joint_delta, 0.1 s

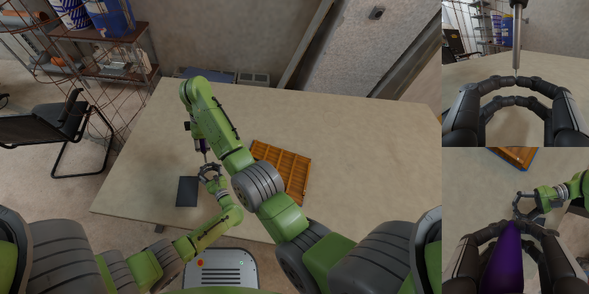R joints -31 16 61 31 123 146 -33, 511 70 994, -7 -1 -100, -99 -11 7, 8, tips 19 -19 145, 18 5 145, -18 6 145, -18 -20 145. L joints -50 -6 18 53 64 89 -2, 509 67 833, 89 44 -11, 44 -90 0, 0, tips 19 7 130, 18 -7 130, -18 -6 130, -18 6 130. Torso joints 760. Base. Head 0 56. Camera 105 1 1594, 56 0 -83, 0 -100 0

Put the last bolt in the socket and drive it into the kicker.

R500504517486487516488492t497515494i508475484m508478487r508527487 L500508492490498500511500t500498499i500503497m500505497r500495497 B500500500
